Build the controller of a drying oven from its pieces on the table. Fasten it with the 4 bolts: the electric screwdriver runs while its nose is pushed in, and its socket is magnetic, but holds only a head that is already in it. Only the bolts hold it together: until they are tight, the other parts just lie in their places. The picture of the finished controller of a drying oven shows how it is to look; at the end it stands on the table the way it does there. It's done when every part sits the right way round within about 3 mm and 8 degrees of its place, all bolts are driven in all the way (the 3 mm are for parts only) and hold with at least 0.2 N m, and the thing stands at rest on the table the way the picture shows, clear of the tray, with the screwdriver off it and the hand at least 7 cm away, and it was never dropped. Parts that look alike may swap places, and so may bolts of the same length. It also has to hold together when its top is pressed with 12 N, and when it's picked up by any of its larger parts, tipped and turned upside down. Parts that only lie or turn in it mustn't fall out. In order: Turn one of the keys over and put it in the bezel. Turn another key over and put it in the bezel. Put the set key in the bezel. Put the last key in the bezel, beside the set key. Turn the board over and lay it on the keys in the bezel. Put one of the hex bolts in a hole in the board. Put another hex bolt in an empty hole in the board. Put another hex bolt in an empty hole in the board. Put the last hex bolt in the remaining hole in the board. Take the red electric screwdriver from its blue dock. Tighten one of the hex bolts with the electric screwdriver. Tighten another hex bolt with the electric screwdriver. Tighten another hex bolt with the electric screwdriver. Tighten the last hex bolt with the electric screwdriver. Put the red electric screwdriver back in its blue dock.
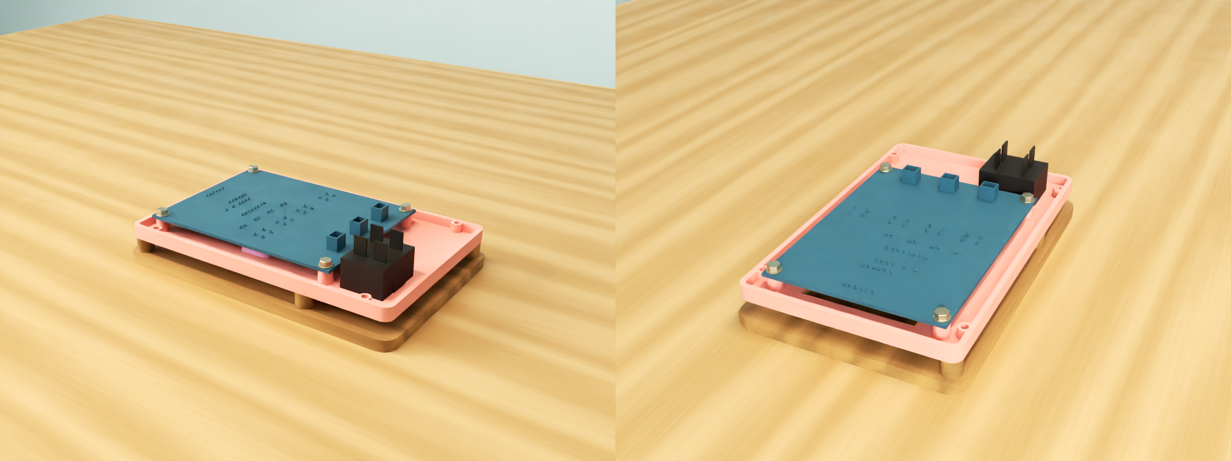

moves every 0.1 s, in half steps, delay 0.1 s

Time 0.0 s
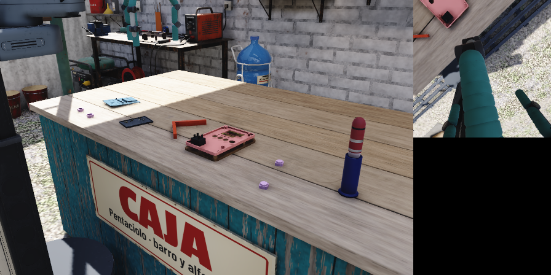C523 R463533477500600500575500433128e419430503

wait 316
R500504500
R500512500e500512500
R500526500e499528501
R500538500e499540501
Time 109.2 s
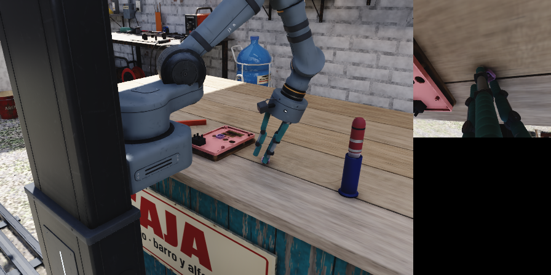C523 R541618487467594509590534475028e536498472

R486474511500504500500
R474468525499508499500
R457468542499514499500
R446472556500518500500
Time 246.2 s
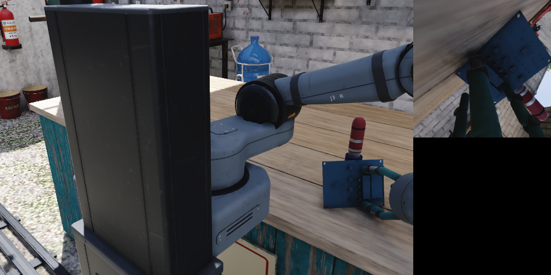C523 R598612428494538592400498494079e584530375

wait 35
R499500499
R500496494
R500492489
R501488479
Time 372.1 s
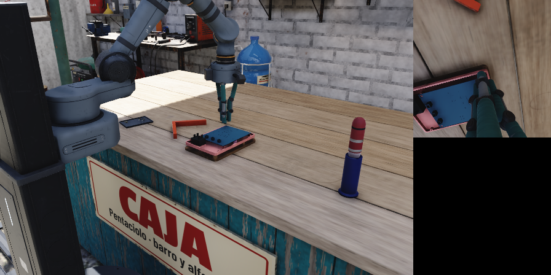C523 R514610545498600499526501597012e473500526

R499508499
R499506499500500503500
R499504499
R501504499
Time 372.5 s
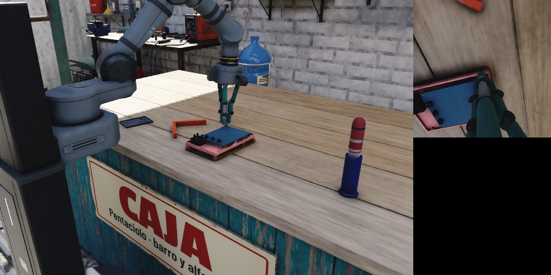C523 R514611545493600497526504597012e476502526

hold
hold
hold
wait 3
R499502501
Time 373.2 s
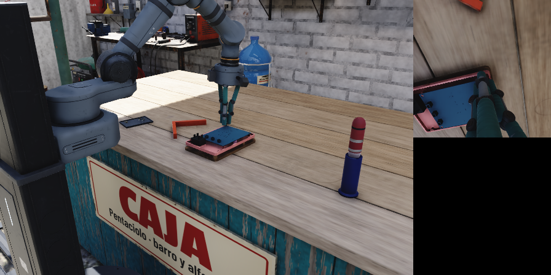C523 R514612544493600497526504597012e477502526

hold
R499504501
R500506500
R500506500
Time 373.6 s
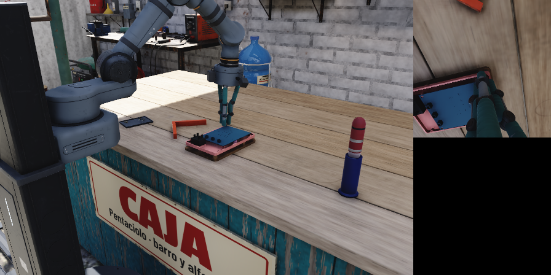C523 R514612545493600497526504597012e477502527

R500504500
R500504500
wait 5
R500502500
R501500499
hold
R500498500
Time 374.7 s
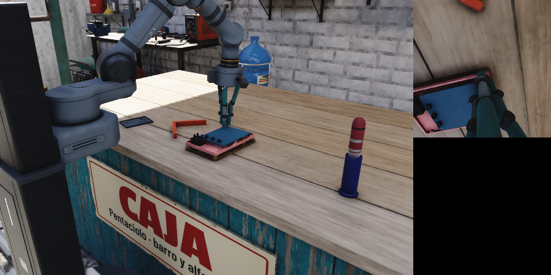C523 R514613545493600497526504597012e477503527

R501500501
R501502501
R500504500
hold
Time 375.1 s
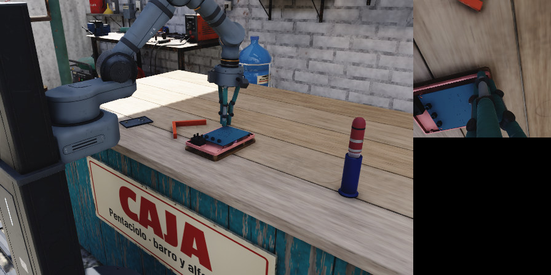C523 R514613545493600497526504597012e477503527

hold
hold
hold
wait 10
R500502500500512500500
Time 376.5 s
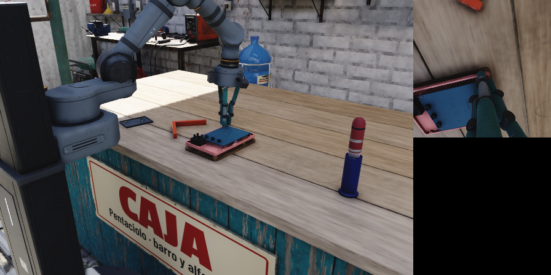C523 R514613545493600498526504597012e477503527

R500502500500528500500
R501502499500550500500
R503502500499572501500
R503502500499584501500
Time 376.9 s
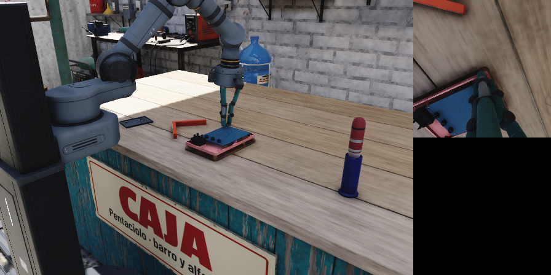C523 R515613545493600500551504586012e477503526

R504502499500590500500
R503502497500590500500
R503504497499590501500
R503504497499590501500
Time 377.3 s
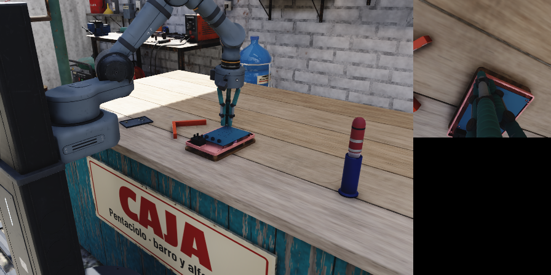C523 R516613545494600505593504536012e476503525

R501504496499592501500
R501504496499592501500
R501504496499590501500
R500504494499590501500
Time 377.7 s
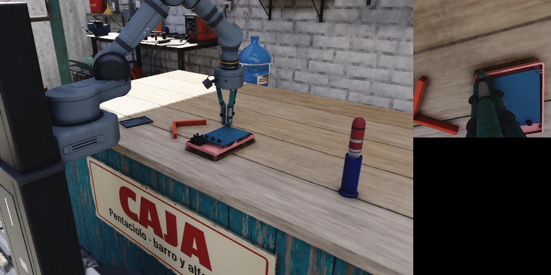C523 R517613544498600507597504476012e474502524

R499504493499590501500
R499504493499590501500e480504506
R497504494500592500500
R496502493500592500500
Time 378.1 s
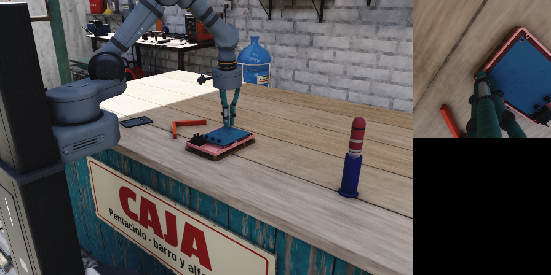C523 R517613543502600507561504421012e471502525

R496502493500590503500
R497502494500590503500
R496502496499590501500
R494502497499592499500
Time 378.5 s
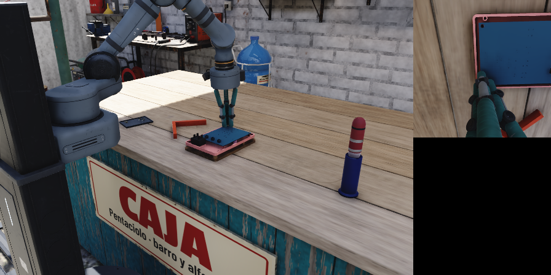C523 R516613542506600504489505401012e467503526

R494504497499592499500
R494502497499590501500
R494502500499590501500
R496502501500590500500
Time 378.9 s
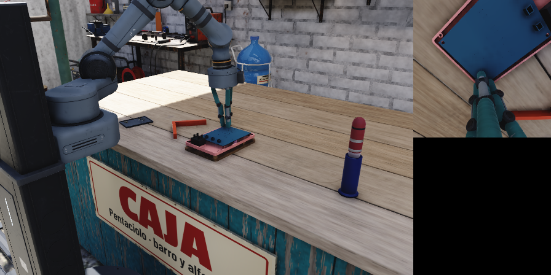C523 R515613541507600499428504430012e465504528

R494502500500590500500
R497502500500590500500
R497502500500590500500
R497502500499590499500
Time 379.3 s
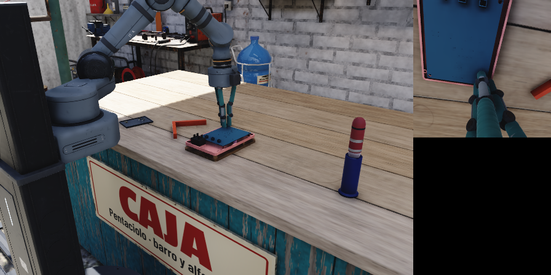C523 R514613542505600495402504483012e464506530

R497502503499590499500
R497502503500590500500
R497502503500590500500e506520503
R500502503500586500500
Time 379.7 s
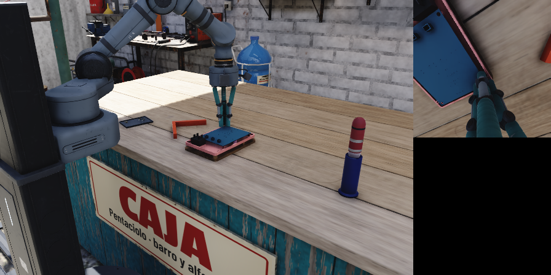C523 R513613543501600493418505556012e465508532

R500502503500580500500
R503502503500564500500
R503502503499544501514
R501502501500522500506
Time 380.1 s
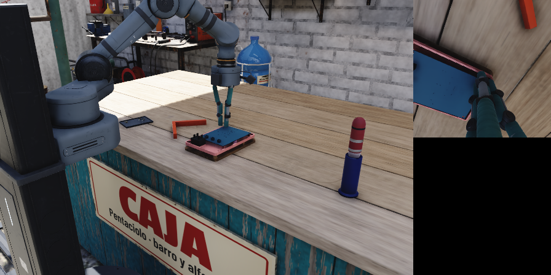C523 R513613544496600494458504591012e466512532

hold
R500500500500500500500
R501500501
hold
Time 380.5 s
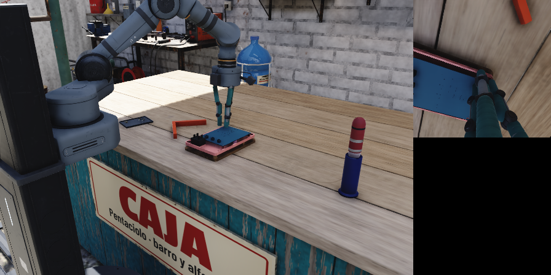C523 R514613544496600494464504593018e467512532

hold
hold
hold
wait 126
R500496500
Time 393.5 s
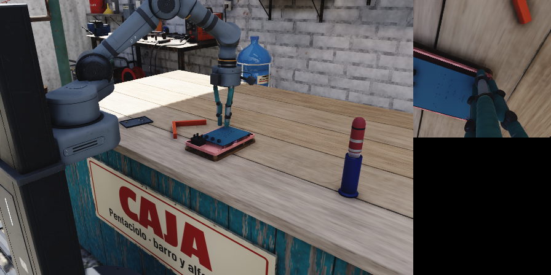C523 R514613544496600494464504593018e467512532

R500492500
R496484501
R487478504500498500500
R469478508500492500503
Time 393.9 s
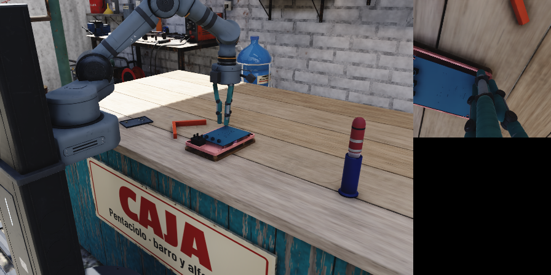C523 R513611544496600494464504593018e466511532

R450482513501488499500
R429488520503484500497
R409494525501480501500
R401498528501478501500
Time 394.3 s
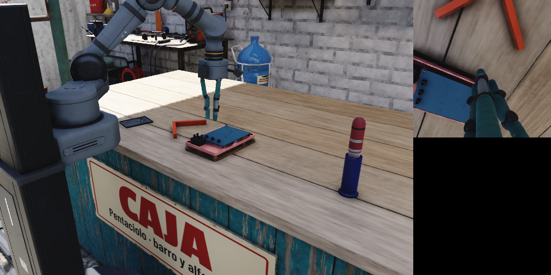C523 R503607547497600495456503590020e457506532

R398500528501478501500
R401498525501478501500
R404496528501478501500
R405496530501478501500
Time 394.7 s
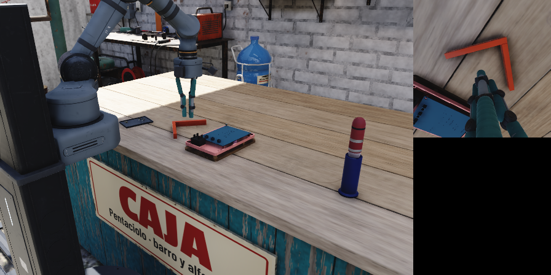C523 R479607554498600496440502580017e440500533

R405498530501478501500
R407500531501478501500
R407500531501478501500
R404502531503478500500
